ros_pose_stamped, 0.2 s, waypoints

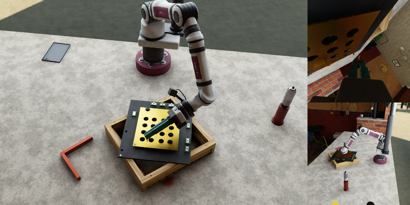R 512 58 119, 51 -76 -40, 79 23 56, 6. Camera 1135 169 966, -67 -10 -73, -15 99 0
pose: {position: {x: 0.5121, y: 0.0584, z: 0.1195}, orientation: {x: 0.614, y: 0.569, z: -0.088, w: 0.541}}
gripper: {position: 0.0060}

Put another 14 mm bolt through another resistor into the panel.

pose: {position: {x: 0.5074, y: 0.0993, z: 0.1225}, orientation: {x: 0.519, y: 0.646, z: -0.104, w: 0.549}}
gripper: {position: 0.0000}
